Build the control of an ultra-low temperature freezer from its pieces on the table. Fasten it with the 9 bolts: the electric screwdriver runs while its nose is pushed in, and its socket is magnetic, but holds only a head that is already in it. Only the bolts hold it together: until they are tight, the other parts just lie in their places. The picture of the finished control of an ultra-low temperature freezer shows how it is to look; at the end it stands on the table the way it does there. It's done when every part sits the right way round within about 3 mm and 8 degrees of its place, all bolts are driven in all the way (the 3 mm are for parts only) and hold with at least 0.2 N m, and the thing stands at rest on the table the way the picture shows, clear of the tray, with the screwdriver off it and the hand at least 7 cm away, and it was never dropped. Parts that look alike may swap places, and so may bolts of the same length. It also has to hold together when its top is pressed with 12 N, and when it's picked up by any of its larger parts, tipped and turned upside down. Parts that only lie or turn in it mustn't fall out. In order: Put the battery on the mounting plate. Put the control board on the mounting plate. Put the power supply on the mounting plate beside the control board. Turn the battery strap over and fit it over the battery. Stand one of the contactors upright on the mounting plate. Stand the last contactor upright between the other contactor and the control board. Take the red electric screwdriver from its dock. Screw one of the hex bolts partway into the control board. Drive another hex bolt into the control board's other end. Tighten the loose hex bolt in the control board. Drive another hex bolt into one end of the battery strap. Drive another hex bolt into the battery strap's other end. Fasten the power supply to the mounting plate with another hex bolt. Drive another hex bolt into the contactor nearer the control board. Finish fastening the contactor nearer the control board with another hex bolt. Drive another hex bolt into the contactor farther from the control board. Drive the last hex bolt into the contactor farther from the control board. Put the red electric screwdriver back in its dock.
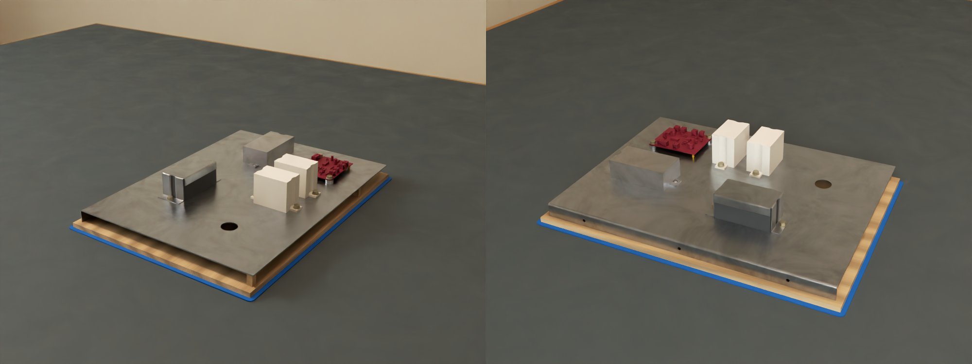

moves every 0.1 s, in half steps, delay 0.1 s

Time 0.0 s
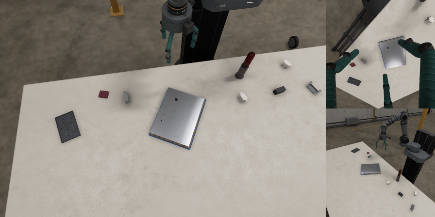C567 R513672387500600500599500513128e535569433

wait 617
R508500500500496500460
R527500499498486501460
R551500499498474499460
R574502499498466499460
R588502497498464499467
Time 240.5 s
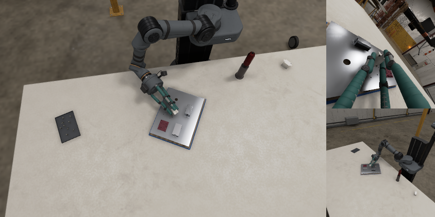C567 R511735346561512422506401490029e486672413

R499508498
hold
R500504500
R500504500
hold
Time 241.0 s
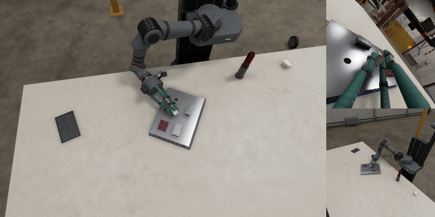C567 R511736346561512422506401490029e486673412

hold
R500502500500500500515
hold
hold
hold
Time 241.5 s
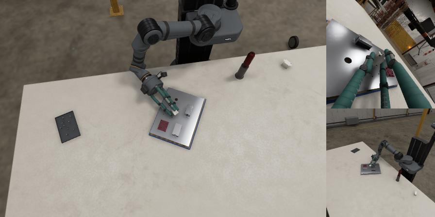C567 R511737346561512422506401490040e486674412

hold
hold
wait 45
R500488500
R500468500
R502460499505500505500
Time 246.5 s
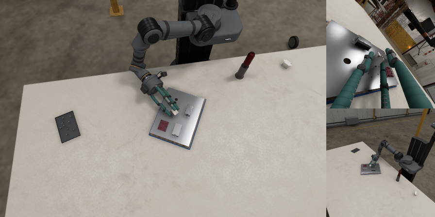C567 R511734346561512422506401490044e487671413

R503466497513500511500
R505474495524500518500
R505478495534498526500
R506482492539498531500
R508486490542500534500
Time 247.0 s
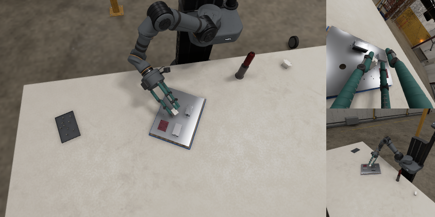C567 R512727345558537427522407470044e498655414

R508490490545500536500
R508494492547500537500
R508496490547500537500
R508498490545500536500
R506502490545500536500
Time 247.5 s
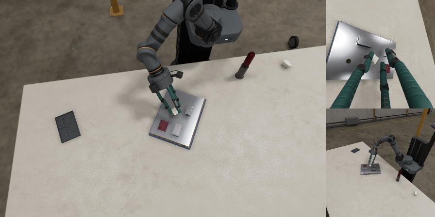C567 R514725343538579452548439437044e524638411

R506504492547500537500
R508506492547500535500
R509508494547500535500
R505512495547500537500
R505514495545500537500
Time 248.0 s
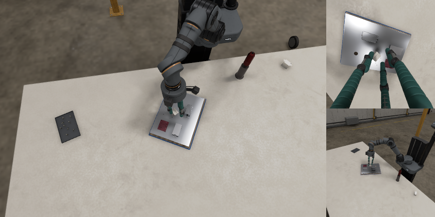C567 R516726341509599491561487422044e537639400

R505518495543500536500
R504520499539500531500
R502524501531500523500
R501530502523500515500
R499526504512500507500
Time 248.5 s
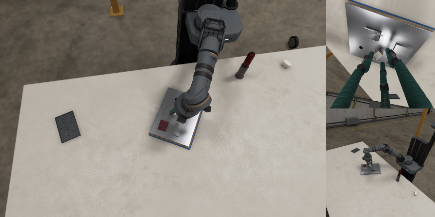C567 R516731339480595525558532425044e546656378

R501514502505500503500
hold
hold
hold
hold
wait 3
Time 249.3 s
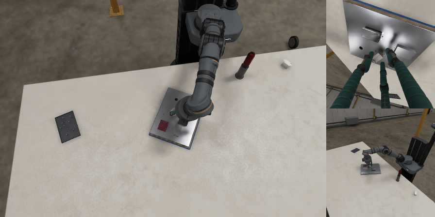C567 R516733340479594527558534426044e546658377

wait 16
R498502501
R497512503
R496522507
R496522507
R495518505
R495514503
